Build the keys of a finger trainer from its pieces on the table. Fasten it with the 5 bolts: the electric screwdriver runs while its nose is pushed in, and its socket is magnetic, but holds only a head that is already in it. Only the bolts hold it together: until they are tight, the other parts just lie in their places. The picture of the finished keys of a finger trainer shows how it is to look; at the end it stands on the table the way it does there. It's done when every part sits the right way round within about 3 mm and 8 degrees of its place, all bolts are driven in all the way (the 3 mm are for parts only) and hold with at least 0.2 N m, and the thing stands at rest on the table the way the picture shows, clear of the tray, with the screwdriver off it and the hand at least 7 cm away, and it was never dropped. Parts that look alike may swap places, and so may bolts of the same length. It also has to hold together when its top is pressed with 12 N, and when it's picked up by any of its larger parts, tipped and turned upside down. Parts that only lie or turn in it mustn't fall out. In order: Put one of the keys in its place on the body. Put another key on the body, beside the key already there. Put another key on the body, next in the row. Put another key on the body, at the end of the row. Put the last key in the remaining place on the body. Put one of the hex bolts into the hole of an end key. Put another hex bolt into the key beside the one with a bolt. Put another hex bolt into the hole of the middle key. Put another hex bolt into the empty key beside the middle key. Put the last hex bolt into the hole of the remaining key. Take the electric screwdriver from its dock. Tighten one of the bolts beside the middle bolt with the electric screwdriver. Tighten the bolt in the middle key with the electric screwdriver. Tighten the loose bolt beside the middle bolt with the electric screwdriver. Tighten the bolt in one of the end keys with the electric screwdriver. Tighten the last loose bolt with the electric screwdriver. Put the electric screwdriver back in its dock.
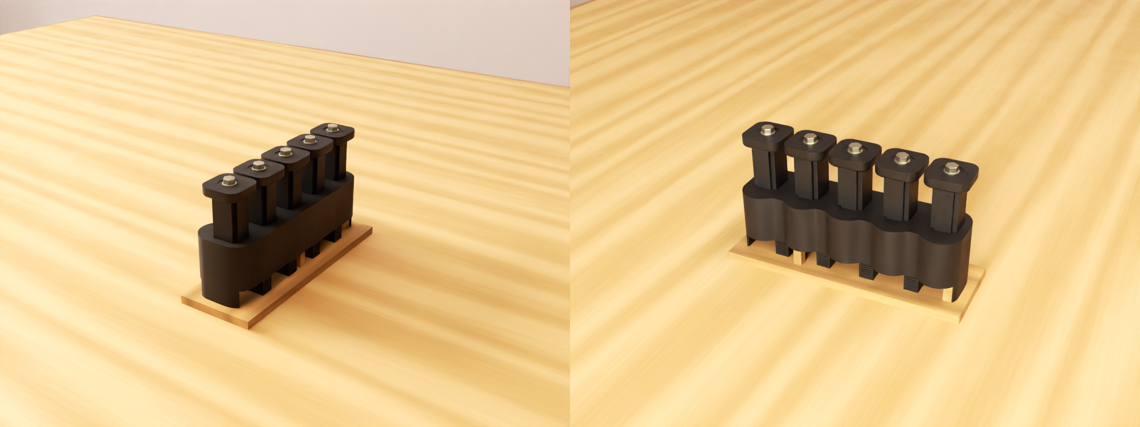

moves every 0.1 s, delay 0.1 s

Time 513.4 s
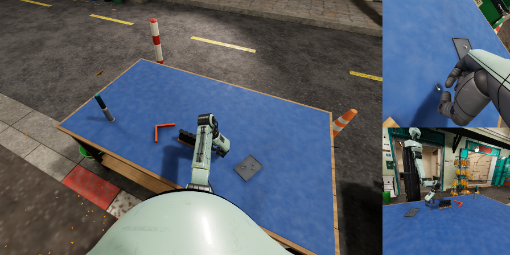C553 R534711367482598496596516475001t522542629i524571630m508552590r487548580e503657288

R496505497512519486500
R496506497513518486500
R496507497512516487500
R496509497511514489500
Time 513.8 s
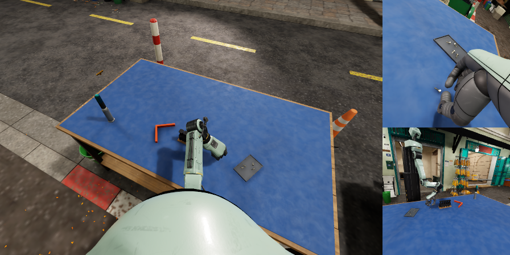C553 R533714366510598519585502447001t522542629i524571630m508552590r487548580e497659282

R497509499509510492500
R498509499506506495500
R499508499504504497500
hold
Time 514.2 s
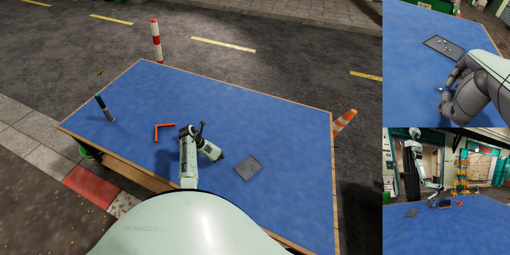C553 R533718366524593528576500436001t522542629i524571630m508552590r487548580e496660281

hold
hold
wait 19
R501500500
R505503501
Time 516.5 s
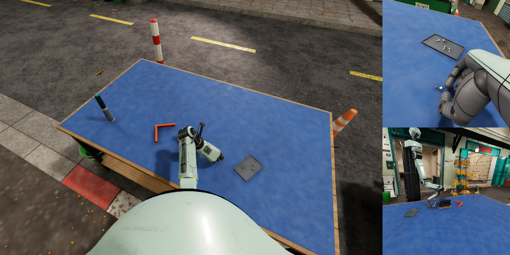C553 R533718366524593529576500435001t522542629i524571630m508552590r487548580e496660281

R510506502
R510507502500499500500
R508506501
R504505500
